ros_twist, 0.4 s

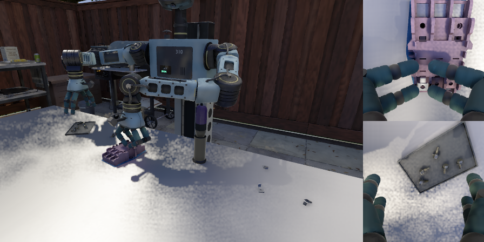R 401 -331 91, 0 0 -100, 99 17 0, 112, tips 19 -66 131, 19 66 131, -19 66 131, -19 -66 131. L 499 62 30, 6 -3 -100, -12 -99 2, 10, tips 19 13 109, 19 -13 109, -19 -13 109, -19 13 109. Base. Camera 1002 543 375, -82 -46 -34, -49 87 1

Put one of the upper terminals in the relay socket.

right_twist: {linear: {x: 0.000, y: 0.000, z: 0.000}, angular: {x: 0.00, y: 0.00, z: 0.00}}
right_gripper: {position: 0.112}
right_thumb: {thumb_x: 0.000, thumb_y: 0.000, thumb_z: 0.000}
right_index: {index_x: 0.000, index_y: 0.000, index_z: 0.000}
right_middle: {middle_x: 0.000, middle_y: 0.000, middle_z: 0.000}
right_ring: {ring_x: 0.000, ring_y: 0.000, ring_z: 0.000}
left_twist: {linear: {x: -0.004, y: -0.013, z: 0.045}, angular: {x: -0.02, y: -0.03, z: 0.00}}
left_gripper: {position: 0.021}
left_thumb: {thumb_x: 0.000, thumb_y: 0.020, thumb_z: 0.000}
left_index: {index_x: 0.000, index_y: -0.020, index_z: 0.000}
left_middle: {middle_x: 0.000, middle_y: -0.022, middle_z: 0.002}
left_ring: {ring_x: 0.000, ring_y: 0.020, ring_z: 0.000}
cmd_vel: {linear: {x: 0.000, y: 0.000}, angular: {z: 0.000}}
